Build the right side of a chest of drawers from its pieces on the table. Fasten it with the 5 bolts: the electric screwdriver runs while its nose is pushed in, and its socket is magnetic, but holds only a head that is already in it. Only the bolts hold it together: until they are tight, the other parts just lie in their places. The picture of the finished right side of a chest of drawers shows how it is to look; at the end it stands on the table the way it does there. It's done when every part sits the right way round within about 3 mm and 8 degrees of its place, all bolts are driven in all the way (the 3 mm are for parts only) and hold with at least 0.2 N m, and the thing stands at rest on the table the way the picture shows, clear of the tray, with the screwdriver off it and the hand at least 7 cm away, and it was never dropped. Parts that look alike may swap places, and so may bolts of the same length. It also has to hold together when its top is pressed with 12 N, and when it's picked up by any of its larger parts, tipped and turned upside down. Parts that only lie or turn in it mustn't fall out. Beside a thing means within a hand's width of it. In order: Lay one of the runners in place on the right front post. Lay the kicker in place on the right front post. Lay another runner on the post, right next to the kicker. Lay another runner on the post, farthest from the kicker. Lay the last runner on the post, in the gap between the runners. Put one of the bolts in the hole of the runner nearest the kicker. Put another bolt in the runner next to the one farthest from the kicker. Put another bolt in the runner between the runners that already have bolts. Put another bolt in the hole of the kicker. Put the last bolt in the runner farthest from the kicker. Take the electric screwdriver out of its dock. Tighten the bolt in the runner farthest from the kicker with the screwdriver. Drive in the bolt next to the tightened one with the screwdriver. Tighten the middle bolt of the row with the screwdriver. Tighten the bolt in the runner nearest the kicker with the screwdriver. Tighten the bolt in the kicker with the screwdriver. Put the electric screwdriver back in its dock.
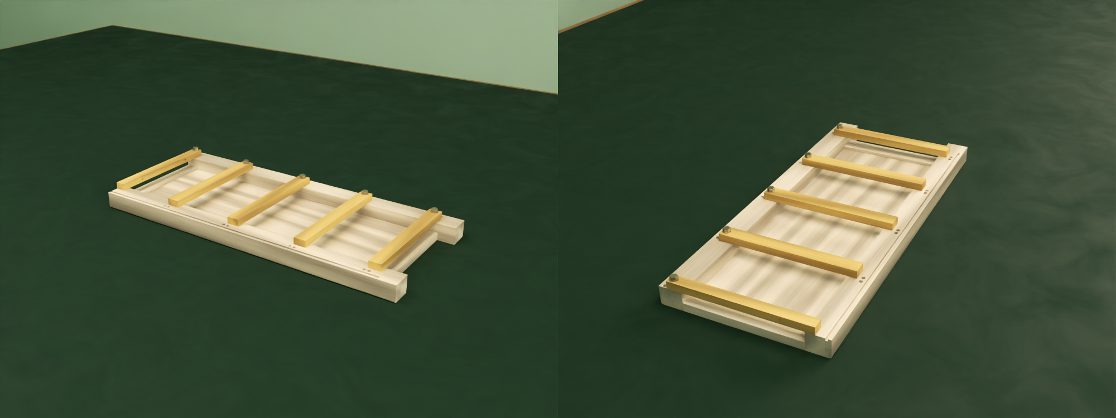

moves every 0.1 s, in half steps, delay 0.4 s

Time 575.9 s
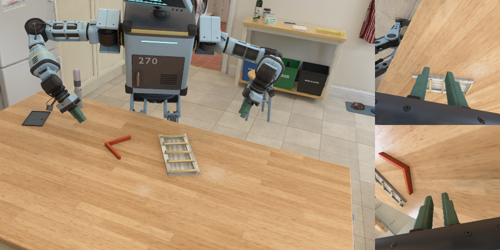C529 R394708623563577491432561540017e330622684 L578680615466594497507499400030e619636690

R440500522519528495500e501492533
R439500522519530495500
R439500522519530495500
R437504525521528496500
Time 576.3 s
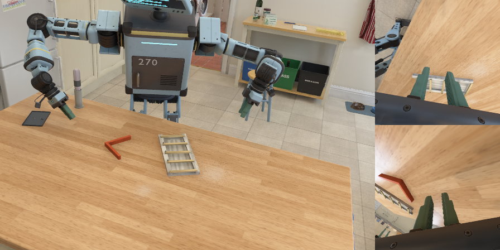C529 R380708628562577488446553565017e329618693 L578680615466594497507499400030e619637690

R439500522521528496500
R439500522521530496500
R440500522519530495500
R440500524520528493500
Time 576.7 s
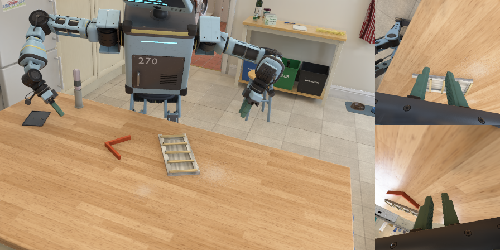C529 R367708633562577486464544582017e330616700 L578680615466594497507499400030e619637690

R438500524520530493500
R439500522519530495500
R441502521519528495500
R440506522522528494500
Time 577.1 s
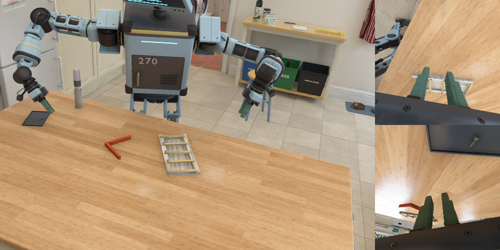C529 R353708638562577484485531594017e330614703 L578680615466594497507499400030e619637690

R440514522520528493500
R446528519518526494500
R456544516515522496500
R474546511508512497500
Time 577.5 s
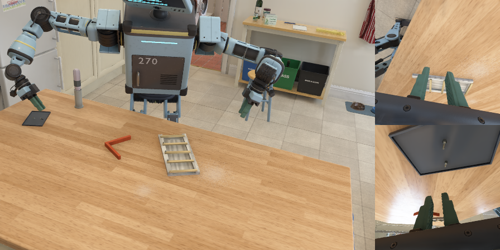C529 R339708643561577482509516598017e330613704 L578680615466594497507499400030e619637690

R488538503503506499500
R497522501502502501500
hold
hold
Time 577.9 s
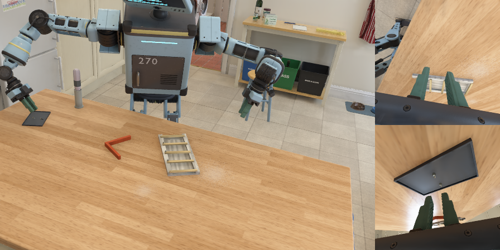C529 R328714647561577481528501596017e330616699 L578680615466594497507499400030e619637690

hold
hold
hold
hold
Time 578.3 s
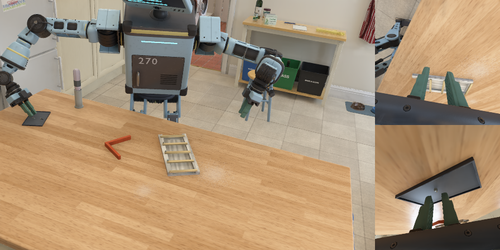C529 R326719648561577481530499595017e329619695 L578680615466594497507499400030e619637690

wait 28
R500504500
R500508500
R500510500
R500510500
R500510500
R500510500
R500508500
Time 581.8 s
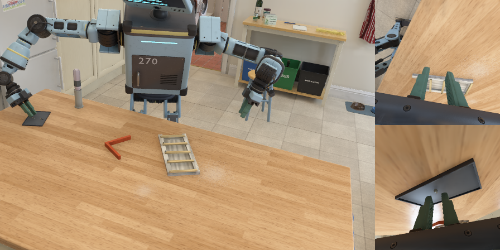C529 R326720648561577481530500595017e329620694 L578680615466594497507499400030e619637690

R500506500
R500500500
hold
hold
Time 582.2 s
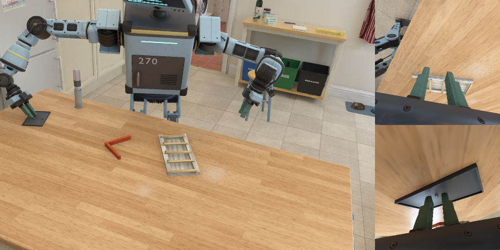C529 R326722648561577481530499595017e329621693 L578680615466594497507499400030e619637690

hold
hold
hold
hold
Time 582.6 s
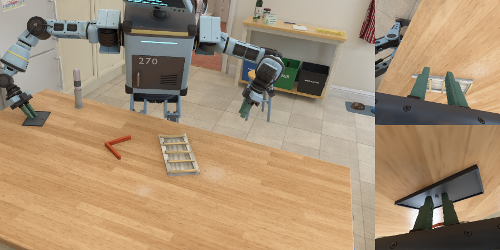C529 R326722648561577481530499595017e329622693 L578680615466594497507499400030e619637690

hold
hold
hold
R500500500500500500483
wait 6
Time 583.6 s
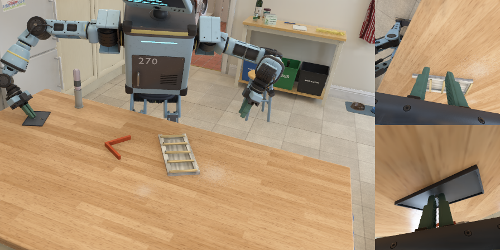C529 R326722648561577481530499595006e329622693 L578680615466594497507499400030e619637690

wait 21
R503492499500498500500
R506474496497498501500
R517458490494494504500
R542452479487488505500
R562458466482482507500
R577472457477478508500
R582486455476476510500
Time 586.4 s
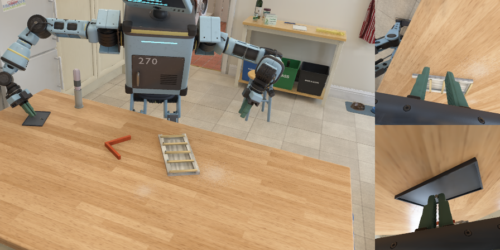C529 R327718647561577481529501596006e329620695 L578680614466594497507499400030e619637690

R583494453476476511500e500504504
R582496456476476511500
R582496455476476511500
R582498455476476511500
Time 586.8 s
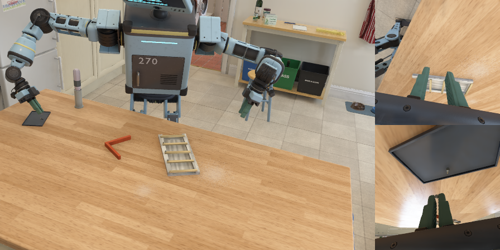C529 R342711639559578478514517598006e330615703 L578680615466594497507499400030e619637690

R582500456476476511500
R582500456477474512500
R582498456477476512500
R584496455477476512500
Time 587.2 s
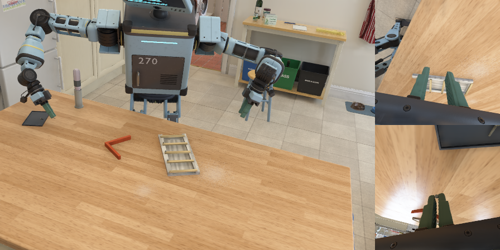C529 R360710629556579474494535593006e330616702 L578680615466594497507499400030e619636690

R583494453477476514500
R583496453477476514500
R584496455478476515500
R584496455478474515500
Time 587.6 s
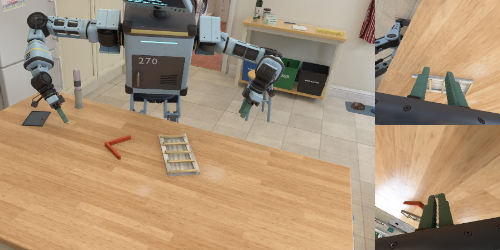C529 R381710618554579470470551581006e329619691 L578680615466594497507499400030e619637690

R582498455478474515500
R581498454478476515500
R582498455478476517500
R582498455478476517500e531532422
